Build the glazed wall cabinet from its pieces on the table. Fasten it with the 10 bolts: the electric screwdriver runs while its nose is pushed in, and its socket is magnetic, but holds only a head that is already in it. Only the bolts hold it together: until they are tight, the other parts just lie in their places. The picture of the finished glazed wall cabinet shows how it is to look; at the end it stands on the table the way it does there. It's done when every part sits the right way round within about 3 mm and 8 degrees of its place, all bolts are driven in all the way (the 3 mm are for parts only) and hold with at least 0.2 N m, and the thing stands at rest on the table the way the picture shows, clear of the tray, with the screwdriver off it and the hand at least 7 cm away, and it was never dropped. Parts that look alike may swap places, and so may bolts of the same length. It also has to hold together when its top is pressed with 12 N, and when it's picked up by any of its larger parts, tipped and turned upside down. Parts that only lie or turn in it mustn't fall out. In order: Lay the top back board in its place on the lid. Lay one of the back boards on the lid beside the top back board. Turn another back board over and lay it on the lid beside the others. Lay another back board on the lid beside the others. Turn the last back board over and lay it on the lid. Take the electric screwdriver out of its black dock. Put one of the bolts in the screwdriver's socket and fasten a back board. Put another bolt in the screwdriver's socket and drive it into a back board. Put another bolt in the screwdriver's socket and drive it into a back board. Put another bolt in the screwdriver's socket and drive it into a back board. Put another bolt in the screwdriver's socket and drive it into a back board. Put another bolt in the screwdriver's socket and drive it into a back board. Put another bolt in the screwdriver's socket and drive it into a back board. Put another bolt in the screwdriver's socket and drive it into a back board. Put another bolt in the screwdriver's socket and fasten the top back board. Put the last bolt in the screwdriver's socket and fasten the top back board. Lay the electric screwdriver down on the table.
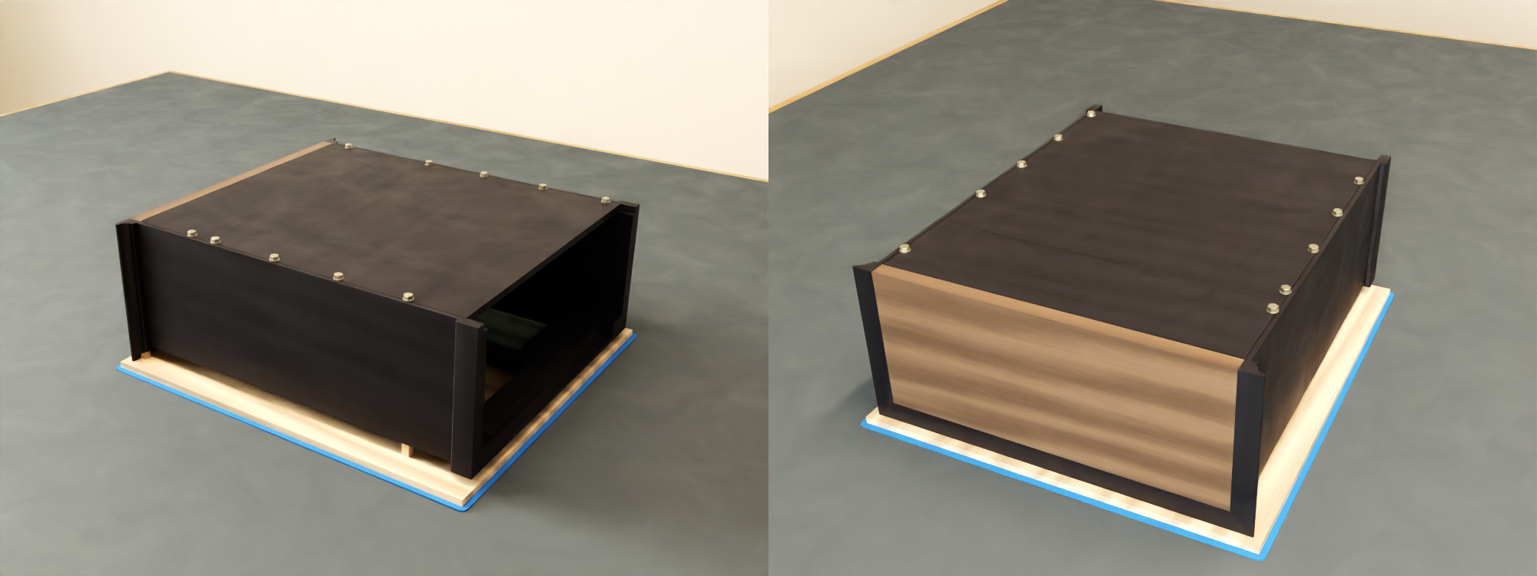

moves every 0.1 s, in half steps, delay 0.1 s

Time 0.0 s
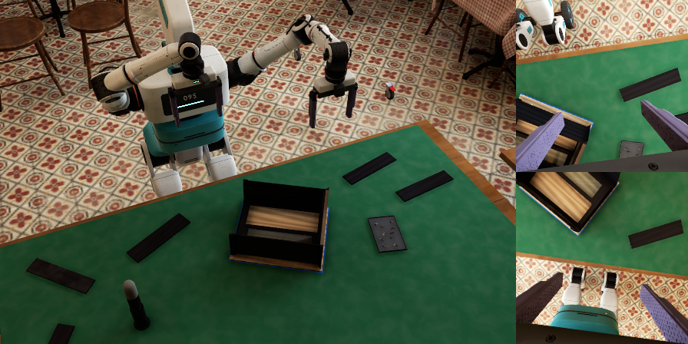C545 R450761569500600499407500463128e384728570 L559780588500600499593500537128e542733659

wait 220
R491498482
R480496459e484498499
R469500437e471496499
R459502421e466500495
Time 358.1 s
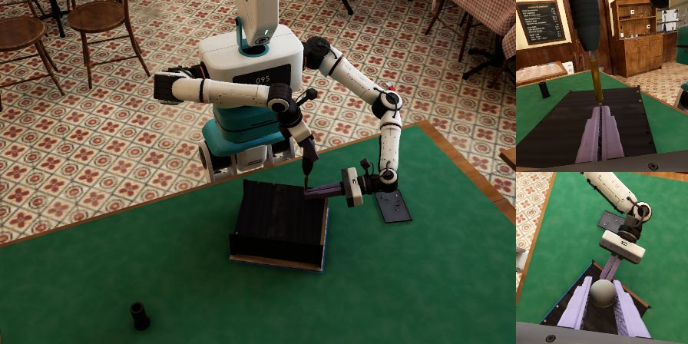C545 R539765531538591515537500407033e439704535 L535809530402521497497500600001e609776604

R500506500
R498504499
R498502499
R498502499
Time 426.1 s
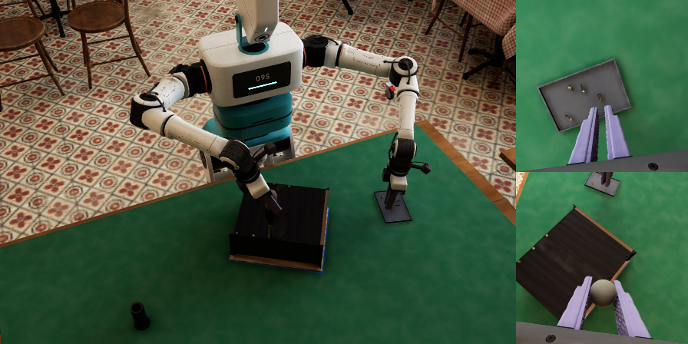C545 R510783496539591515538500407033e421720528 L610842545497600500491500400011e621750616

hold
hold
R500506500
R500500500
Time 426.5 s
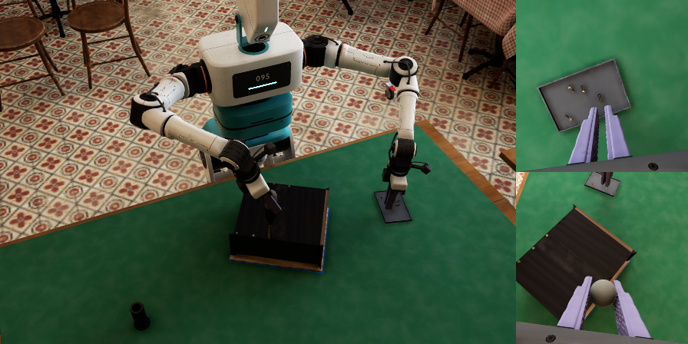C545 R510783496539591515538500407033e421720528 L610842545497600500491500400011e621750616

R500498500
hold
R500502500
hold
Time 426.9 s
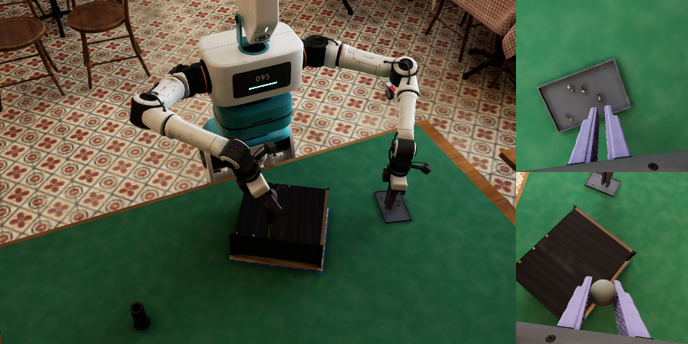C545 R510782496538591515538500407033e421719528 L610842545497600500491500400011e621750616

hold
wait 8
R500494500 L502508501500504500500e497496495
R499486502e499494502 L506518500502506501500
R499474502 L510522501500506500500e497508495
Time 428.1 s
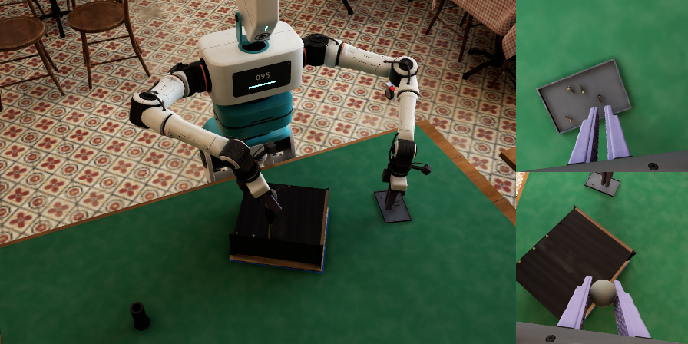C545 R510782496538591515538500407033e421718528 L611843545497600501489500401011e621750616

R502466501 L511522506500504500500
R504466501 L508514501
R500478500 L502514501500502500500
R501486498 L498510499
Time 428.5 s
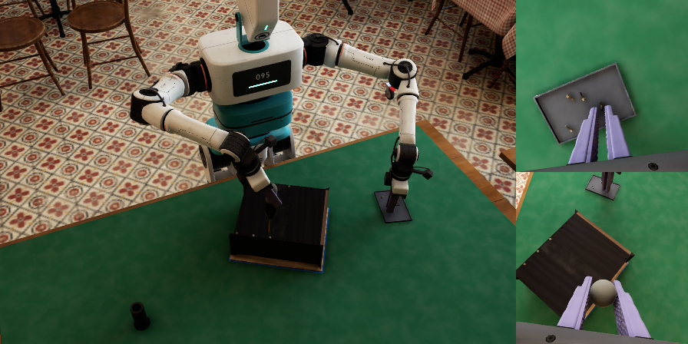C545 R510776497538591515538500407033e422716528 L613847546496600501487500401011e621752615

L500508500
L502506501
L502506501
L500506500
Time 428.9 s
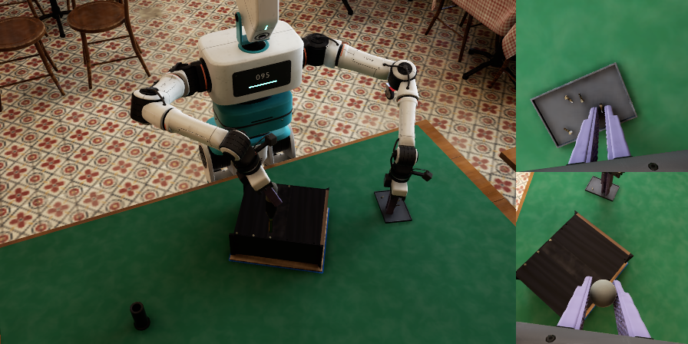C545 R510775496538591515538500407033e422716529 L612849546496600501486500401011e620752615

L500506500500500500489
hold
R500498500
hold
hold
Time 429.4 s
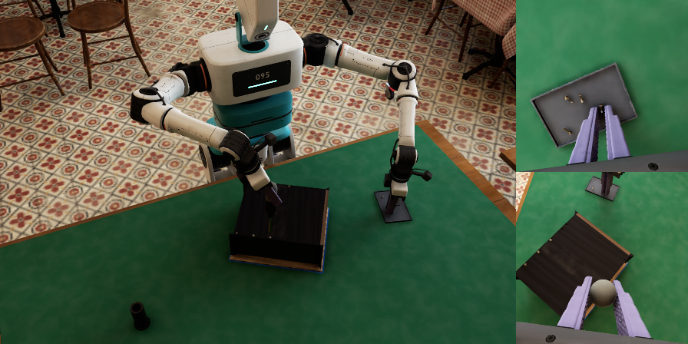C545 R510775497538591515538500407033e422716529 L612849545497600501486500401005e620753614

hold
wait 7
L499500502
L497476503499502502500
L492448499498510506500
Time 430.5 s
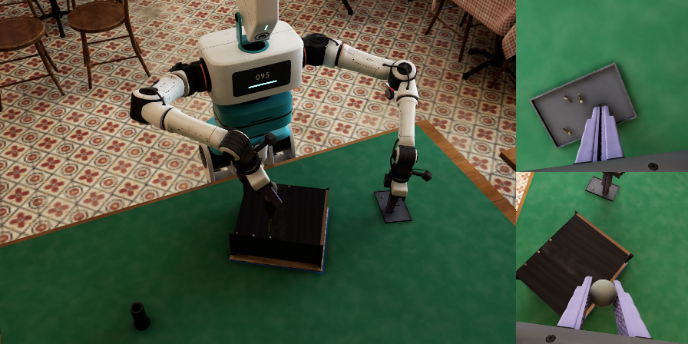C545 R510775497538591515538500407033e422716529 L612849546497600501486500401001e620753614

L480434495497534516500
L472436495494556525500
L468436495490564530500
L464436494485564531500
